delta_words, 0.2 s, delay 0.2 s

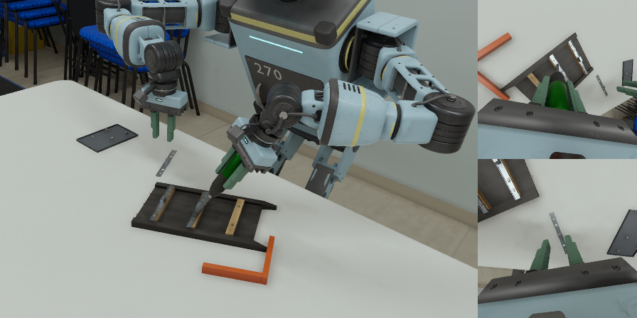R -148 599 1136, 0 100 1, -95 0 31, 30. L 17 557 888, -48 87 9, -44 -33 83, 31. Base. Camera 1461, 4 50 87, 100 -8 0

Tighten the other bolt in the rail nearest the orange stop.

R left 1 down 1 near 1 tipaway 0 L left 2 down 7 away 1 tipright 1 close 31
